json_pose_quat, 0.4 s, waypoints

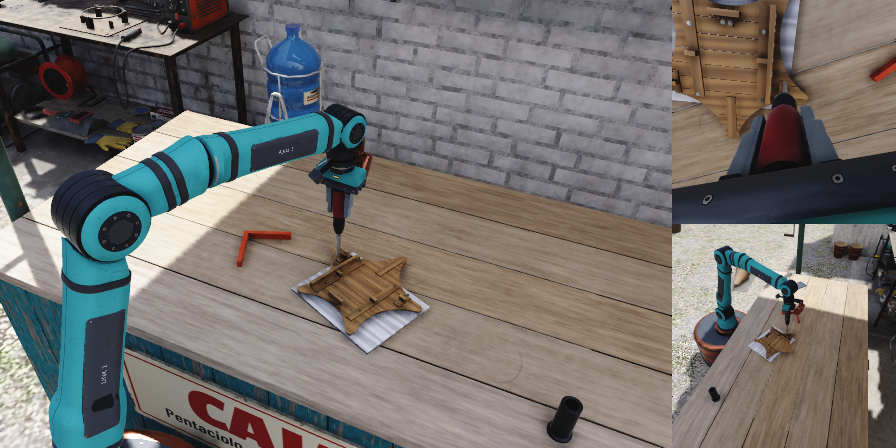R 727 -244 950, -1 0 -100, 8 100 0, 34. Base. Camera -267 -667 1732, 73 32 -61, 41 -91 2
{"arm": {"position": [0.727, -0.244, 0.950], "rotation": [0.005, -0.041, -0.999, -0.002], "gripper": 0.034}, "base": [0.000, 0.000, 0.000]}

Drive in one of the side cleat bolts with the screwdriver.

{"arm": {"position": [0.727, -0.244, 0.951], "gripper": 0.024}}
